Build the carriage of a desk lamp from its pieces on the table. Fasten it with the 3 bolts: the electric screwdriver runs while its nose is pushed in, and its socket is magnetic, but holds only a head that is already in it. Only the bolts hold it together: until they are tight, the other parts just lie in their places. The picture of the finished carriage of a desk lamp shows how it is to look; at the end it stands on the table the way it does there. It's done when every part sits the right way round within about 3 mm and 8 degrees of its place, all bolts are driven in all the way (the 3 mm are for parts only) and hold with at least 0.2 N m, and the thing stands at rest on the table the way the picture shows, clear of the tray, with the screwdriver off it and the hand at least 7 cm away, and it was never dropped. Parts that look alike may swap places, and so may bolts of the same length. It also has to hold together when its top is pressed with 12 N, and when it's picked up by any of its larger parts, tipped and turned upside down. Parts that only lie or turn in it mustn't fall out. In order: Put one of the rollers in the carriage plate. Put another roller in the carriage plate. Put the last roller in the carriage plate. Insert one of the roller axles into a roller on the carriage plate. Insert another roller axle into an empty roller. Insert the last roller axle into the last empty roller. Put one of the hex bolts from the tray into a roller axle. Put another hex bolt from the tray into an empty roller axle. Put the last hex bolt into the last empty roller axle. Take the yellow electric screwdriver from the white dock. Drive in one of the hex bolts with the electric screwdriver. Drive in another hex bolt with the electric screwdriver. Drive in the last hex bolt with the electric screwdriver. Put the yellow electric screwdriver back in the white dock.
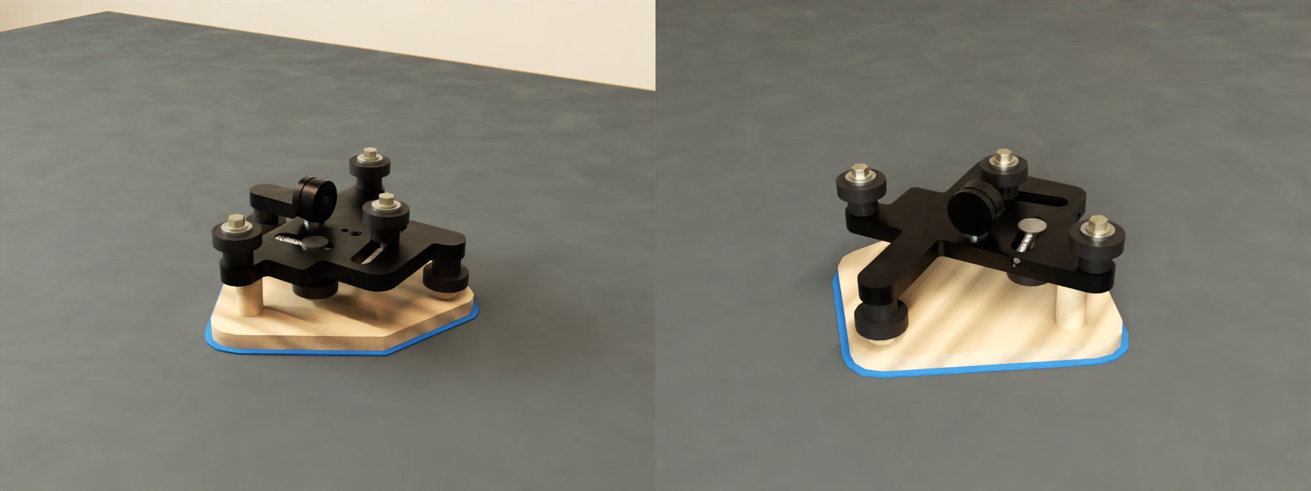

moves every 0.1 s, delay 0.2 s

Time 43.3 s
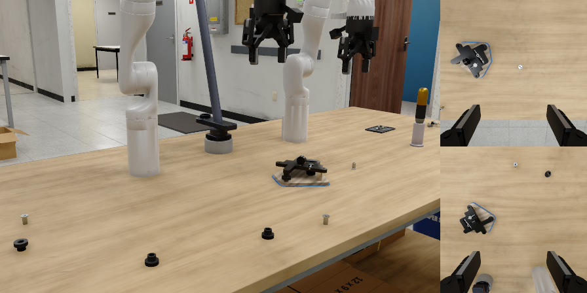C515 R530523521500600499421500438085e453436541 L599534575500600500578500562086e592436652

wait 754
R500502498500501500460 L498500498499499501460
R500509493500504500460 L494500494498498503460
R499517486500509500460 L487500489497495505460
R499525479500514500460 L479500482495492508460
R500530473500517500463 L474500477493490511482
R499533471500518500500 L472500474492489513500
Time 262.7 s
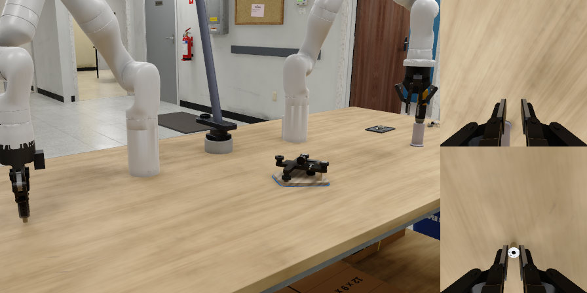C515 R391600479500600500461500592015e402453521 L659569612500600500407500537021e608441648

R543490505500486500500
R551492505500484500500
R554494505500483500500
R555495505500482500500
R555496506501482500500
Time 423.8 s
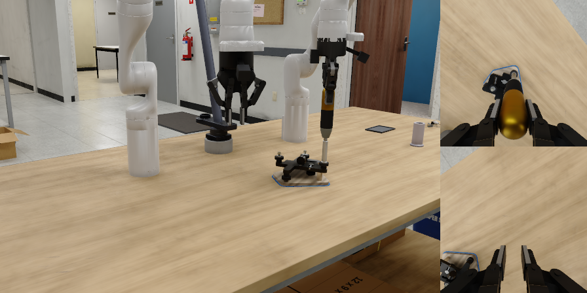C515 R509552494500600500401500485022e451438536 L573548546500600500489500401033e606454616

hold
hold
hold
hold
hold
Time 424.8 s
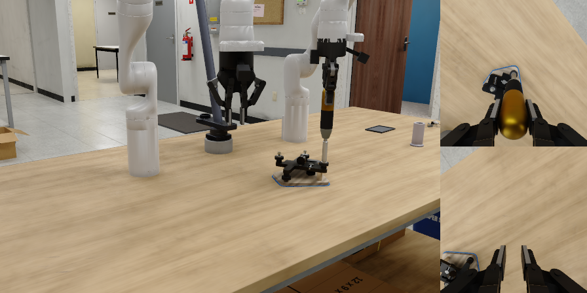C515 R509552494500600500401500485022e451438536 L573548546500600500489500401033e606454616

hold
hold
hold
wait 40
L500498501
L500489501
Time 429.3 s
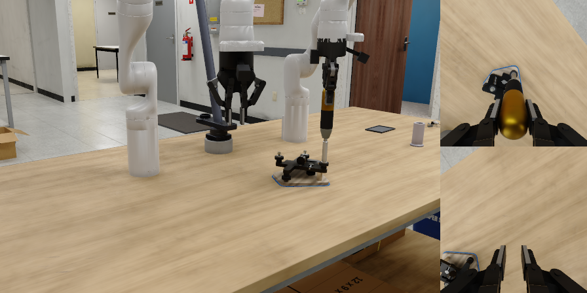C515 R509552494500600500401500485022e451438536 L573548546500600500489500401033e606454616

L495484503
L487479507
L473484513
L462490519
L456494522
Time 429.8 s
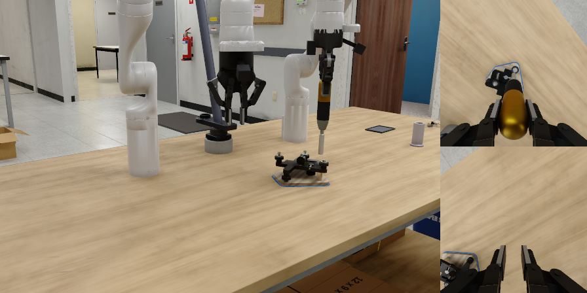C515 R509552494500600500401500485022e451438536 L569542548500600499489499401033e605452618

L456495521
L463499518e481494503
L470501514
L481504509
L489506505
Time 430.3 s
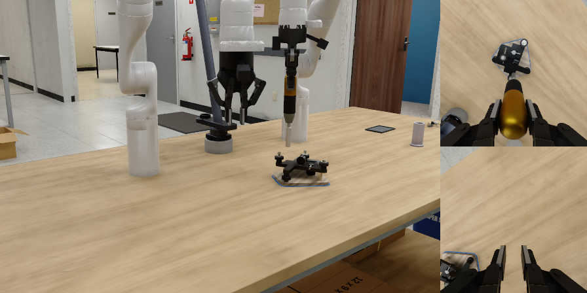C515 R509552494500600500401500485022e451438536 L547540558500600500489500401033e595448621

L495506502
L498505501
L499503500
hold
hold
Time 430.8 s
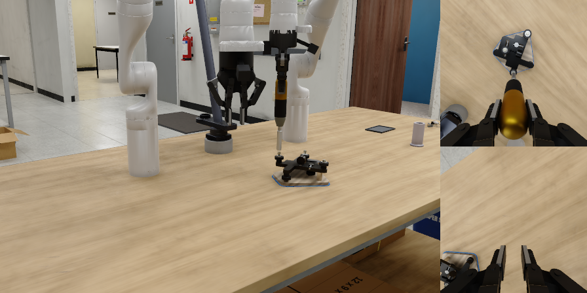C515 R509552494500600500401500485022e451438536 L543544561500600500489500401033e592447620

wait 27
L501500501
L501501502
L501502501
hold
L501501500
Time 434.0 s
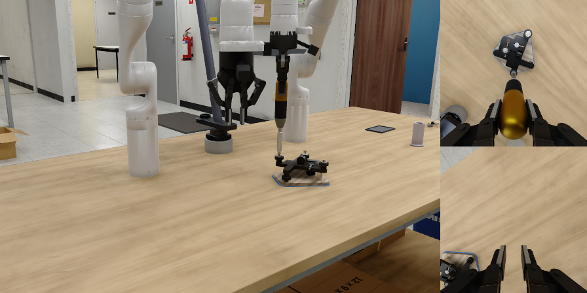C515 R509552494500600500401500485022e451438536 L543544561500600500489500401033e593447620

hold
L500500500
L500500500
hold
hold
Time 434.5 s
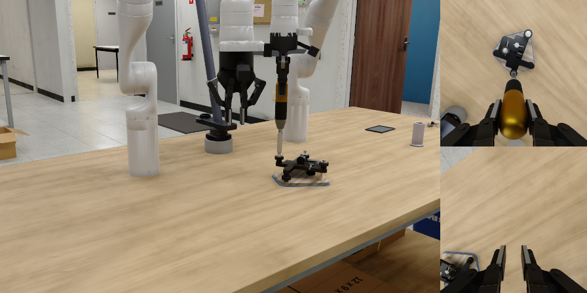C515 R509552494500600500401500485022e451438536 L543545561500600500489500401033e593448620

hold
L500498500
hold
hold
hold
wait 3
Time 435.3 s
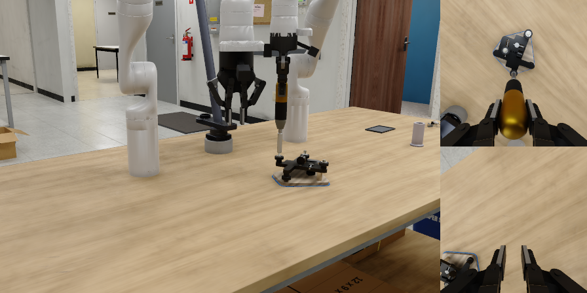C515 R509552494500600500401500485022e451438536 L543545561500600500489500401033e593448620

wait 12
L501499501
L501500501
L501502500
L500503500
L500504500
L500503500
hold
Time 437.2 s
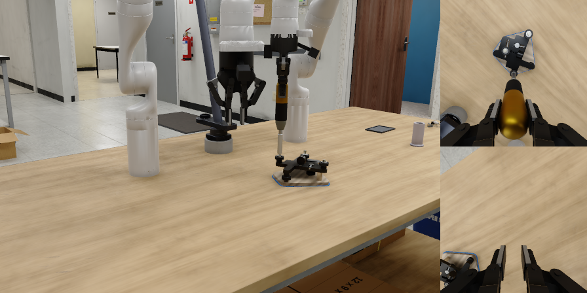C515 R509552494500600500401500485022e451438536 L543546561500600500489500401033e593448620

hold
L500500500
L500499500
hold
hold
hold
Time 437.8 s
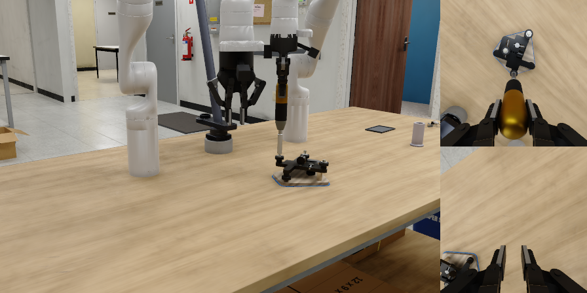C515 R509552494500600500401500485022e451438536 L543546561500600500489500401033e593448620

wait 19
L500502500
L500503500
L500505500
L501506500
L501506500
hold
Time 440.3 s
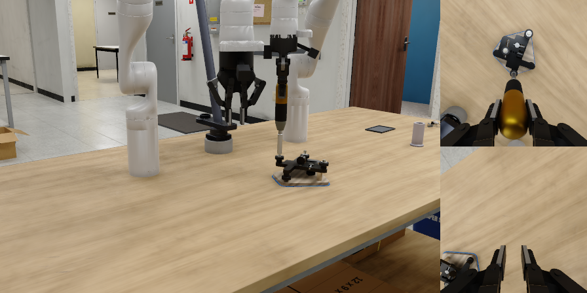C515 R509552494500600500401500485022e451438536 L543546561500600500489500401033e593448619

hold
L500504500
L500505500
hold
hold
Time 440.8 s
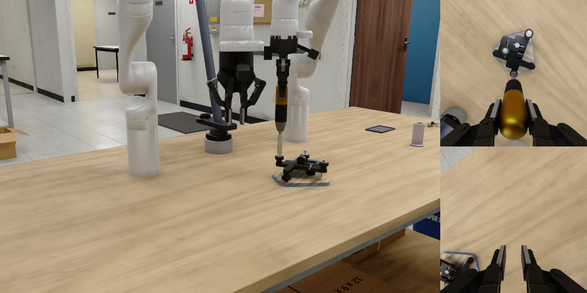C515 R509552494500600500401500485022e451438536 L543547561500600500489500401033e593448619

hold
hold
hold
L501505500
hold
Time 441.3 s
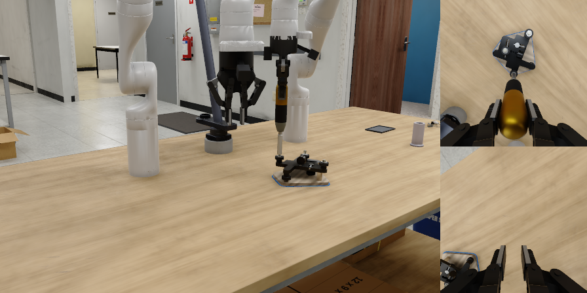C515 R509552494500600500401500485022e451438536 L543547561500600500489500401033e593448619

hold
hold
hold
L500505501
hold
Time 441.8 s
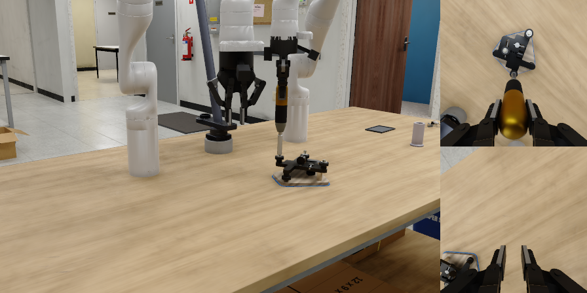C515 R509552494500600500401500485022e451438536 L543547561500600500489500401033e593448619

hold
L500505500
hold
hold
hold
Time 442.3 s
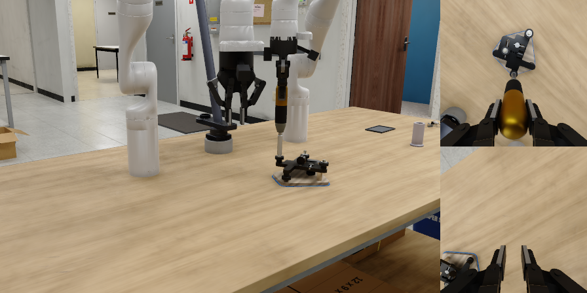C515 R509552494500600500401500485022e451438536 L543548561500600500489500401033e593448619

hold
L501505500
hold
hold
L500505500
